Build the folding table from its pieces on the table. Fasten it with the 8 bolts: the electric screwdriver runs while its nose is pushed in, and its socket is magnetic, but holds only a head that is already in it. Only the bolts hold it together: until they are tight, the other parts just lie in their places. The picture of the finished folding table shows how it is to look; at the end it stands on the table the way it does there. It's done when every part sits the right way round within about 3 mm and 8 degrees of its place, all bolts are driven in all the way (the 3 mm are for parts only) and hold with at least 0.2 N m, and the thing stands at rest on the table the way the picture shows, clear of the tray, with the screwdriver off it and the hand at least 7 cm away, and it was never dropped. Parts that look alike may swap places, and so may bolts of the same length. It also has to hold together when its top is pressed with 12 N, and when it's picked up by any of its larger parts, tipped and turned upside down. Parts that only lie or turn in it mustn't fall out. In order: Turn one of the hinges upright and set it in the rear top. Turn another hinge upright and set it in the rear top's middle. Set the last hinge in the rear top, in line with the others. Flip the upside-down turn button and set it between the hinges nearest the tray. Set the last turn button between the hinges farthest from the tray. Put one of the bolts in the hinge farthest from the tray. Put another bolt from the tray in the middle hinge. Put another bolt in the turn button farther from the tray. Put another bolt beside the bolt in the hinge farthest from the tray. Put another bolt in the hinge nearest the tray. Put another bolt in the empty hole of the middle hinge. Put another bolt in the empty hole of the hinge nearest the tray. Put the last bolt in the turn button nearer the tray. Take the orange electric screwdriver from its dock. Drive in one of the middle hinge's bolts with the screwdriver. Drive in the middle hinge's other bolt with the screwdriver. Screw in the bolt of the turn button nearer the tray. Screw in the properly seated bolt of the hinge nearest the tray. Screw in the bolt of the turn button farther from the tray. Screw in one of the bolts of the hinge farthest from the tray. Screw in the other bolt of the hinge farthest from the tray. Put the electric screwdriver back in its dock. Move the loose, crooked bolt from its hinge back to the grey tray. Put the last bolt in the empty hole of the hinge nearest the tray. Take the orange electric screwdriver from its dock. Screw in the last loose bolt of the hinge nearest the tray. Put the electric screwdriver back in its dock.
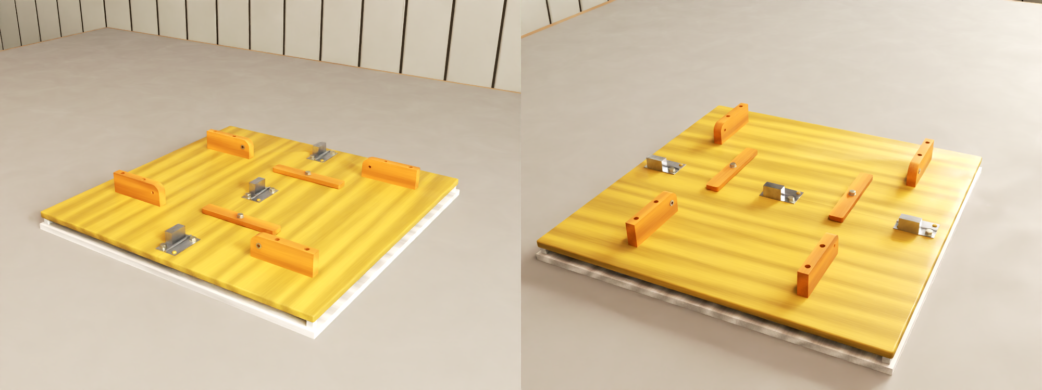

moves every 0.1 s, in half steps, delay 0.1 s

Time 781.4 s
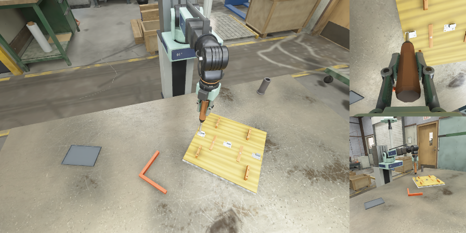C551 R528624357500600499583499444027e527570383

hold
R500506500
hold
hold
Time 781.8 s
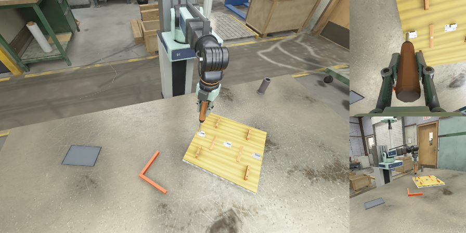C551 R528625357499600499583500444027e527570383

hold
R502506499
R502508499
R502510499
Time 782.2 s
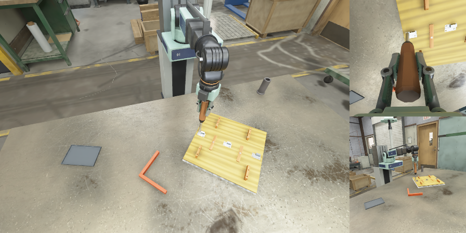C551 R528625357499600499583500444027e527570383

R500508500
R500508500
R498508501
R499508498
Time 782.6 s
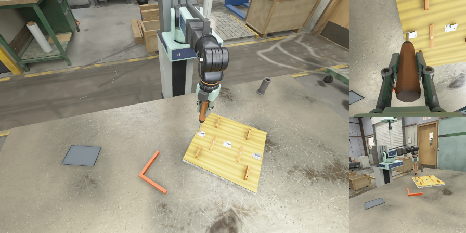C551 R528625357499600499583500444027e527570383

hold
R501510497
hold
hold
